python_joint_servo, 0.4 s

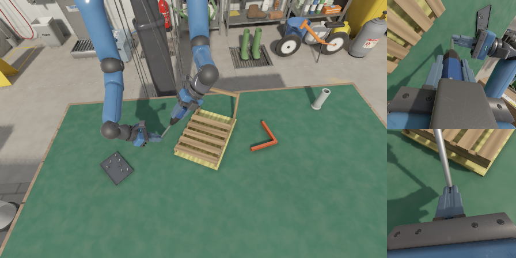R joints 12 10 74 45 -94 77, 480 -140 56, 0 72 -69, 100 0 0, 2. L joints -14 11 98 39 -96 23, 481 -27 179, -2 -63 -77, 0 -77 63, 34. Torso joints 732. Base. Camera 1006 -95 802, -56 14 -81, 33 94 -6
right.servo_j([0.208, 0.168, 1.287, 0.778, -1.634, 1.343])
right.gripper.move(0.002)
left.servo_j([-0.245, 0.187, 1.706, 0.675, -1.681, 0.395])
left.gripper.move(0.034)
torso.move(0.732)
base.move(0.000, 0.000, 0.000)

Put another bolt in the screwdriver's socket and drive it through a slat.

right.servo_j([0.207, 0.167, 1.290, 0.785, -1.638, 1.344])
right.gripper.move(0.004)
left.servo_j([-0.240, 0.184, 1.717, 0.679, -1.688, 0.395])
left.gripper.move(0.024)
